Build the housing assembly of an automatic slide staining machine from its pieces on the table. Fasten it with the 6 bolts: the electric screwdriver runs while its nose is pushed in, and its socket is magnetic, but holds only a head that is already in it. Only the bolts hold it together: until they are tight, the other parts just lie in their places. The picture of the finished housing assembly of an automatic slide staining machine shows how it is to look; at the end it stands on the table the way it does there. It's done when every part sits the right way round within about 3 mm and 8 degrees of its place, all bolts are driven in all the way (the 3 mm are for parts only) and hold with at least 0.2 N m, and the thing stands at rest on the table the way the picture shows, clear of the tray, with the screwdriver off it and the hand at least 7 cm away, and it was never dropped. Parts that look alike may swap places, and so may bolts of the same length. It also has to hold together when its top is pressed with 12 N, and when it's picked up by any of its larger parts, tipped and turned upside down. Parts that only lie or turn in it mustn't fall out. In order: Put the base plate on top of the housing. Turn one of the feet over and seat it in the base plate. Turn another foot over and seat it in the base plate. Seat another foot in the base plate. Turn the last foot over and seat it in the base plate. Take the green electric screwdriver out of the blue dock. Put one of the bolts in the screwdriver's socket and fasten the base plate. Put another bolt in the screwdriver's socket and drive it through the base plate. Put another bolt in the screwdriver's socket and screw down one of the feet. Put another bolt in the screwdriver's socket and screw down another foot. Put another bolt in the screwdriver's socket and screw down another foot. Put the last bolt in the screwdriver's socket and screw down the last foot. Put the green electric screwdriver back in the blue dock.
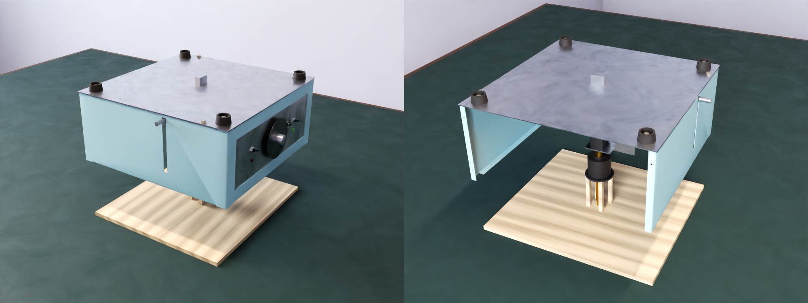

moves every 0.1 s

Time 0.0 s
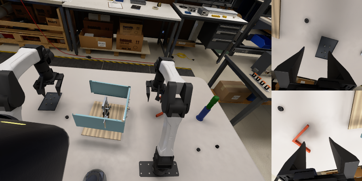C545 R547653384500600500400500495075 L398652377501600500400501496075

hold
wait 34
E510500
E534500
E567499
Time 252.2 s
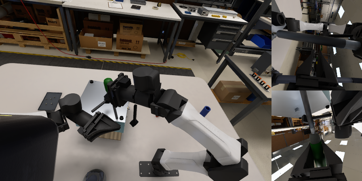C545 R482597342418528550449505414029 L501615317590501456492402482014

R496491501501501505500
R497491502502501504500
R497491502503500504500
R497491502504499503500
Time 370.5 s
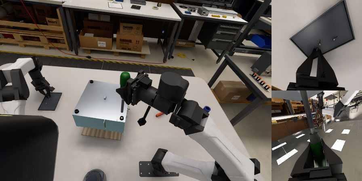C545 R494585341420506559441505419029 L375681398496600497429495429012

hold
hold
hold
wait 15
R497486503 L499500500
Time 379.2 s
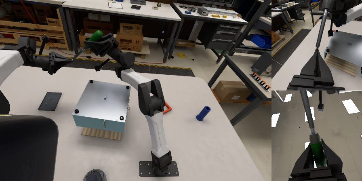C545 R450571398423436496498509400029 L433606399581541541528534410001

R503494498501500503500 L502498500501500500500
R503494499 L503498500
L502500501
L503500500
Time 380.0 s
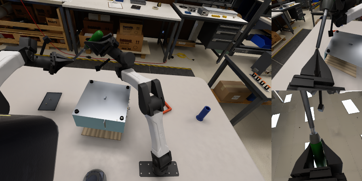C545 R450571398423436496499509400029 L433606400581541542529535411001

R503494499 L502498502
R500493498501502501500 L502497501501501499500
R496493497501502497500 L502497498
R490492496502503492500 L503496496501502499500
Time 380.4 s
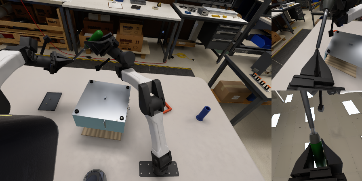C545 R449570398422438496497509400029 L434606400581541542529534411001

R485491495504505488500 L504494495502502498500
R482492495504506485500 L504492496
R481494495503508484500 L504491496503503497500
R480496496502509484500 L504491496503504497500
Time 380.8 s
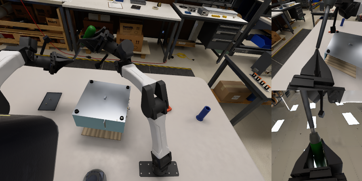C545 R444568395412453499493515401029 L434606400581540542529534411001

R480498497501511484500 L504489496
R483500498498514486500 L504489495503504496500
R487502500495519490500
R493504502493521495500
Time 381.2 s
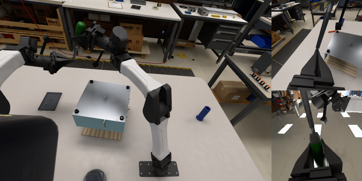C545 R438566394407468515478517404029 L434606400581540542529534411001

R498504503491522500500
R501505504490522503500
R502505504490522504500
R503505503490522504500
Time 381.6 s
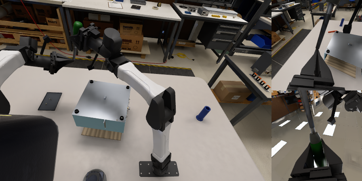C545 R438566395416468544451507413029 L434606400582540542529534411001

R503505502490522505500
R503506502489522505500
R502506502489522504500
R502506501490522504500
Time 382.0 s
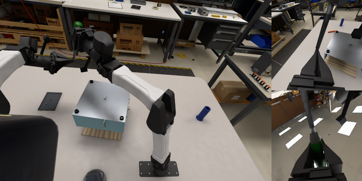C545 R439566397436470570428493431029 L434606400582540541529534411001

R502507500490521504500
R502507500490521504500
R502507500490520504500
R501507500491517503500
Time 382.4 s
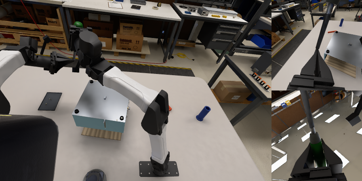C545 R441567397461475589412481456029 L434605400582540541528535411001

R500506499493513502500
R499501498496507502500 L501493497502502498500
R500493497500501503500 L500498499500500500500
R500486497504497505500 L499501501499499501500
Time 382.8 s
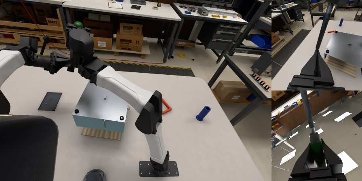C545 R442567397473480594408476469029 L434606399582540541528535410001

R502481497506496507500 L497505503498497502500
R502478496 L498506503499498502500
R502478495505498508500 L498505503499498502500
hold
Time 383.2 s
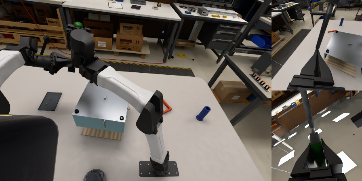C545 R442566397471478593409477466029 L434606400581541541528534410001

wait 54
R502479496
R501481497504498507500 L499503502
R501485497503498506500 L500501502500499501514
R500486497 L499501502500499500513
R500487497 L499501502
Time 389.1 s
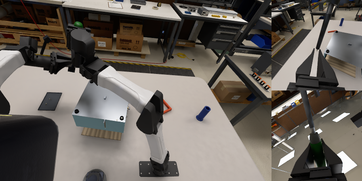C545 R442566397471479593409477466029 L434606400581541541528534410015

hold
hold
R501486497 L498502501
R502484497 L496504501500500501500
R504483497503498504500 L495506500501501501500
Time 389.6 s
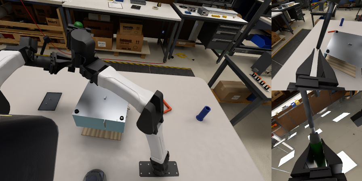C545 R442566397471478593409477466029 L433606400581541542529534411014

R507482496502498503500 L495507500501503501500
R514482496500497501500 L505506502505507503500
R523484497498495498500 L518505505510511506500
R534490498497494495500 L532506510517514509500
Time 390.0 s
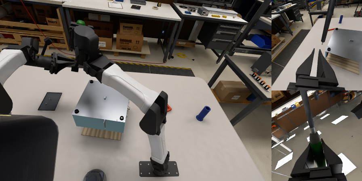C545 R447565397467483593409480464029 L435609401582542538520541411014

R544495498497494493500 L544509514521515511500
R550501496497494493500 L552510516524514511500
R552504494498494495500 L557511516524513510500
R553507493500495497500 L558510513524512508500
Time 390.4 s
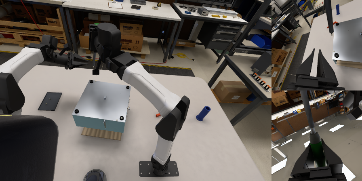C545 R464569397458495591410490458029 L453612407583544535497566425014

R553509491501495498500 L558509510524511507500
R551512487503496498500 L558508507524509506500
R550515484505496499500 L559509506524508505500
R548516483508497500500 L559508504524507503500
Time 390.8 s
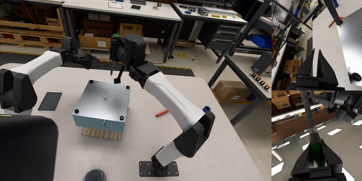C545 R484578393453499588412496453029 L474616411583541537481584449014

R546515482511498501500 L559508501524507502500
R541508483515500502500 L559506498524506501500
R536501485518502503500 L559506496523505500500
R527495490518502503500 L558506494522504498500
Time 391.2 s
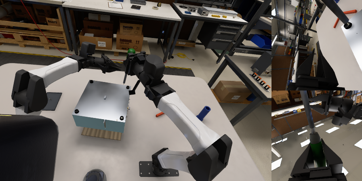C545 R500587388453490588412502453029 L496618412585532542475595478014

R517493494516502503500 L555506491521503497500
R509492496 L545505490518502497500
R504491497 L532503492513502497500
R501489498507500503500 L519502495508501498500
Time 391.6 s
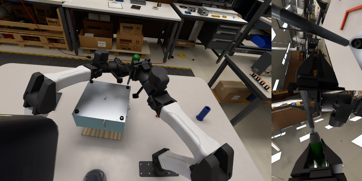C545 R505590387455482587411505455029 L513620409587519545478597502014

hold
L503501499
hold
hold
hold
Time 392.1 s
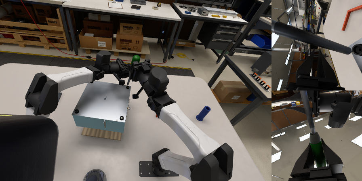C545 R505591387455482587411505455029 L516620408588517545478598505014

hold
hold
hold
hold
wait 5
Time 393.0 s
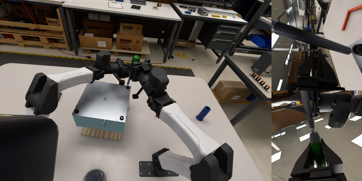C545 R505591387455482587411505455029 L516620408588517545478598505014

hold
hold
hold
hold
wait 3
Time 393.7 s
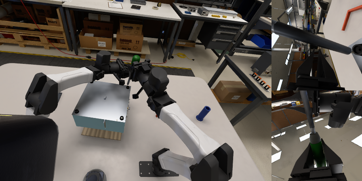C545 R505591387455482587411505455029 L516620408588517545478598505014

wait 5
R501484498
R501485498
R501487498
R501489498
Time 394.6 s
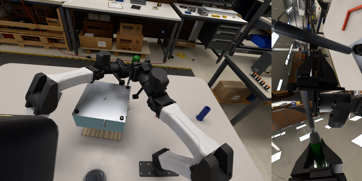C545 R505591387455482587411505455029 L516620408588517545478598505014

R501490498
R501489498
R501489498
R500490498505500502500
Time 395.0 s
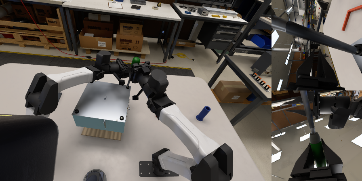C545 R505593386455482587411505455029 L516620408588517545478598505014

R501491499
R501490499505501500500
R501490499
R501490499504500501500
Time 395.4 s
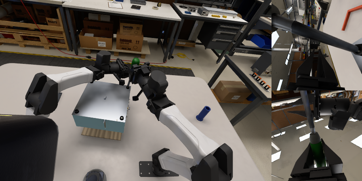C545 R505594386455482587411507455029 L516620408588517545478598505014

R500490498503499503500
R500490497502499505500
hold
R500491498503500502500
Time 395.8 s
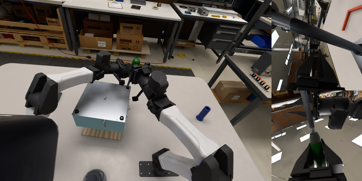C545 R505594386455482587411504455029 L516620408588517545478598505014

R501491499505500500500
R502491500505501499500
hold
R502490500504501501500
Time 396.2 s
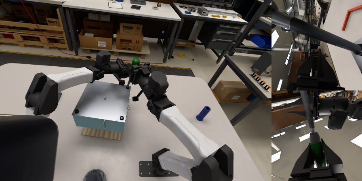C545 R505594385454482587411506455029 L516620408588517545478598505014

R502491499503500503500
R501491499502500504500
hold
R501490498503500502500
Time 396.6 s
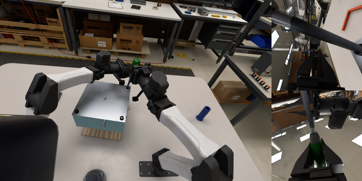C545 R505594385455482587411504455029 L516620408588517545478598504014

R501490498504500500500
R502490499505500498500
hold
R501490499504500501500
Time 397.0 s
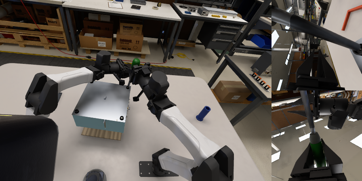C545 R506594385454482587411507454029 L516620408588517545478598504014

R500490501501501502500
R497490507497500501500
R495490513494500498500
R492491516492500496500
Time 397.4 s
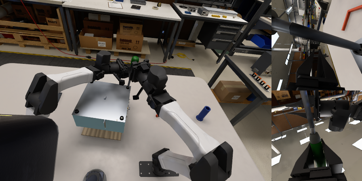C545 R505594388454489588411506454029 L516620408588517545478598504014

R492492516492500496500
R492493516493500496500
R493493513496500497500
R497492509499500499500
